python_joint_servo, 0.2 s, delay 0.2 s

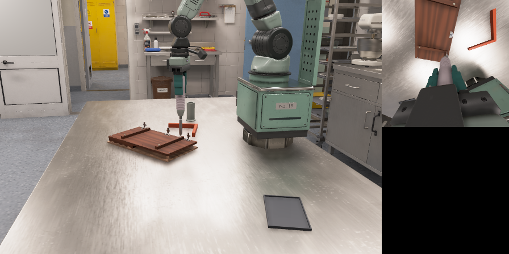R joints -12 22 -6 130 5 29 28, 353 13 215, -1 0 -100, -43 -90 0, 32. Camera 513 1210 443, -16 -94 -29, -99 16 0
arm.servo_j([-0.209, 0.382, -0.102, 2.264, 0.085, 0.508, 0.486])
arm.gripper.move(0.032)

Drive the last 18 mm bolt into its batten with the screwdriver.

arm.servo_j([-0.372, 0.391, -0.295, 2.272, 0.254, 0.510, 1.099])
arm.gripper.move(0.000)
